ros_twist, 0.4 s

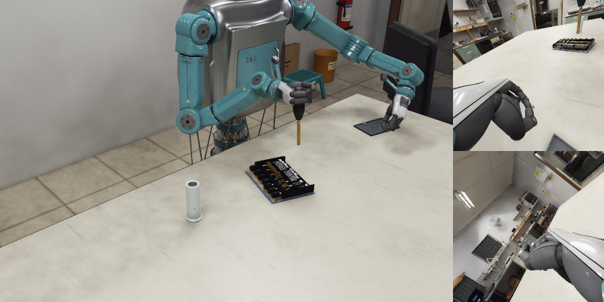R 532 -133 283, 83 54 14, 55 -83 -7, 0, tips 36 63 103, 19 34 72, 5 33 71. L 550 236 47, -34 -28 -90, -73 68 6, 0, tips 18 -41 105, 20 -53 107, 7 -45 63. Base. Camera 1350 -1232 823, -65 58 -48, 67 75 0

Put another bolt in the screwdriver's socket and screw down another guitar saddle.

right_twist: {linear: {x: 0.020, y: 0.078, z: 0.046}, angular: {x: 0.18, y: 0.05, z: 0.10}}
right_gripper: {position: 0.000}
right_thumb: {thumb_x: 0.000, thumb_y: 0.000, thumb_z: 0.000}
right_index: {index_x: 0.000, index_y: 0.000, index_z: 0.000}
right_middle: {middle_x: 0.000, middle_y: 0.000, middle_z: 0.000}
left_twist: {linear: {x: 0.010, y: -0.091, z: 0.029}, angular: {x: -0.36, y: 0.31, z: 0.54}}
left_gripper: {position: 0.000}
left_thumb: {thumb_x: 0.000, thumb_y: 0.000, thumb_z: 0.000}
left_index: {index_x: 0.000, index_y: 0.000, index_z: 0.000}
left_middle: {middle_x: 0.000, middle_y: 0.000, middle_z: 0.000}
cmd_vel: {linear: {x: 0.000, y: 0.000}, angular: {z: 0.000}}
